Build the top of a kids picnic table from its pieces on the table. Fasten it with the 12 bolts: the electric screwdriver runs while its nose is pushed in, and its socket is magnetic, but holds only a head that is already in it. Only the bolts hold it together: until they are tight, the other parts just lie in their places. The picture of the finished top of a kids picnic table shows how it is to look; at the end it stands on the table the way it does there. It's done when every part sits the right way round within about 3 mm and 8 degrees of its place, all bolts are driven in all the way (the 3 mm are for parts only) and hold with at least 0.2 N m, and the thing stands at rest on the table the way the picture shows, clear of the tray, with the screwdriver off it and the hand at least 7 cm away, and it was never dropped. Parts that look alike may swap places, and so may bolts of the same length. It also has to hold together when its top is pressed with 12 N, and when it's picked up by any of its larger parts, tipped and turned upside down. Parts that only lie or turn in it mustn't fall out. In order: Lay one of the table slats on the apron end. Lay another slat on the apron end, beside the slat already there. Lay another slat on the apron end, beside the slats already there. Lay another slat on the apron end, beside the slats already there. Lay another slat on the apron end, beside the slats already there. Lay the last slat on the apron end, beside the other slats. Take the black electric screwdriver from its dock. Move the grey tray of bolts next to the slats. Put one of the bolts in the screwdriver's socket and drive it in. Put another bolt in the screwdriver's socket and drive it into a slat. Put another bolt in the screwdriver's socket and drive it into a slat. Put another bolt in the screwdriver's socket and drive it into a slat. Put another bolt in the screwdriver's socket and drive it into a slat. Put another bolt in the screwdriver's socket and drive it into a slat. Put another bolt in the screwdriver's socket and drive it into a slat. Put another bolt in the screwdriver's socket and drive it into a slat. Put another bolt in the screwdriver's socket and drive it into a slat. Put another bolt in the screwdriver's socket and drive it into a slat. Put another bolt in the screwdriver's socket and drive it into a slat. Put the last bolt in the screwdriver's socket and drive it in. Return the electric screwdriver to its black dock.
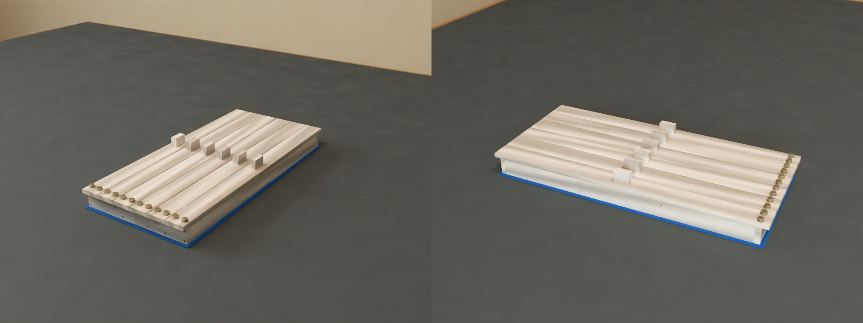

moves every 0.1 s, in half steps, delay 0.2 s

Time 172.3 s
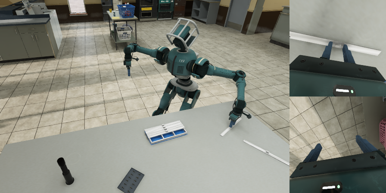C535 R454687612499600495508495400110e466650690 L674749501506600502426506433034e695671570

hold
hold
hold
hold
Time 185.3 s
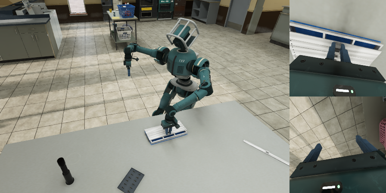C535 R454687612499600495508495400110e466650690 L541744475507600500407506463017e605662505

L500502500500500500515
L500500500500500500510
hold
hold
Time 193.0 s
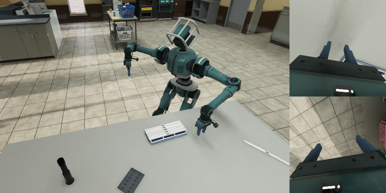C535 R454687612499600495508495400110e466649690 L602737469506600501416506446042e658658514

L604504489500490500500
L604502489500490500500
L603504490500492500500
L603506490500492500500e533514534
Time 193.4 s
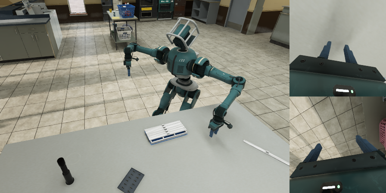C535 R454687612499600495508495400110e466649690 L625738466507600501420506440042e670660522

L602506489500490500500
L603504487500490497500
L604504489500490497500
L604504489500490500500e513508518
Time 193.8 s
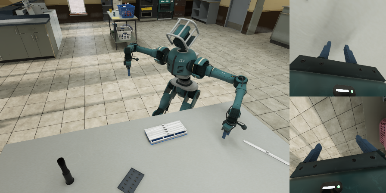C535 R454687612499600495508495400110e466650690 L647739464506600502424506435042e677662530

L604504489500490500500
L599504489499492499500
L589506491499494499500
L568504493500494500500
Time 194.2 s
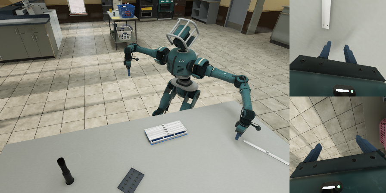C535 R454687612499600495508495400110e466651690 L669740462506600502429506430042e680663533

L545502493
L525500496499498499500
hold
hold
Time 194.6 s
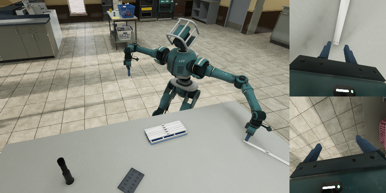C535 R454687612499600495508495400110e466650690 L684741460506600502432506427042e679663532

hold
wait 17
L500502500
L500510500
L501520501
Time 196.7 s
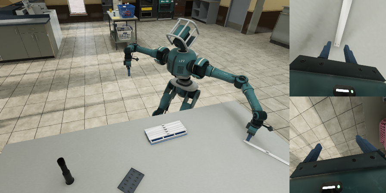C535 R454687612499600495508495400110e466650690 L685741460507600502432506427042e680663532

L501530501
L501534501
L500532500
L500526500
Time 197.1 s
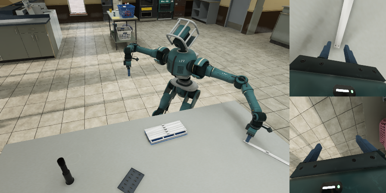C535 R454687612499600495508495400110e466650690 L685745460507600502432506427042e679663531

L500518500e487494485
L500510500
hold
hold
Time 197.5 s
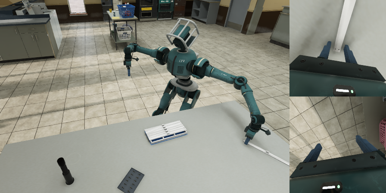C535 R454687612499600495508495400110e466650690 L685750460507600502432506427042e676663528

L500498500500500500460
L500500500500500500460
L500500500500500500461
hold
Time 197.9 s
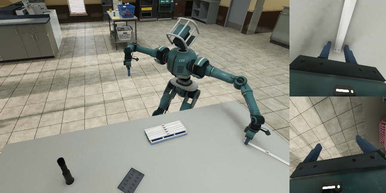C535 R454687612499600495508495400110e466650690 L685751460507600502432506427039e676662528

hold
hold
hold
hold
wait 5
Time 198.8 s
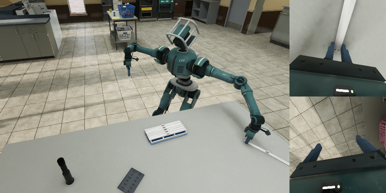C535 R454687612499600495508495400110e466650690 L685751460507600502432506427021e676662528

hold
L499496499
L497492506
L495490520
L491492538
L483494561e545490560
Re500504500 L479496580
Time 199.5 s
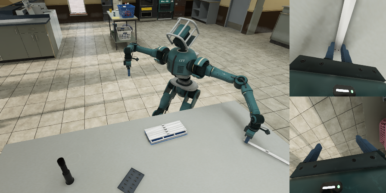C535 R454687611499600495508495400110e466650690 L685749462507600502432506427021e678662530

L477500591e546484577
Re499510499 L480500594
L476498593e529468566
Re501508499 L477502591
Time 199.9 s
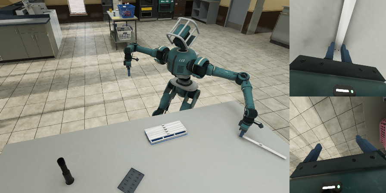C535 R454688612499600495508495400110e466650690 L681749477507600501432506427021e688661546

L477500586e519476559
Re500510497 L482504574
L489506550e505480527
Re500506500 L495512528
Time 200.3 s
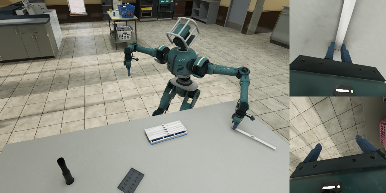C535 R454688612499600495508495400110e465650690 L676749496507600501432506427021e694657561

L497508511e500494500
L497508503500500500516
L500506500
L500500500
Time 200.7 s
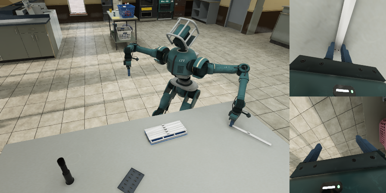C535 R454687611499600495508495400110e465650690 L674750504507600502432506427021e695654564

hold
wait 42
L500498500
L500494500
L500486500
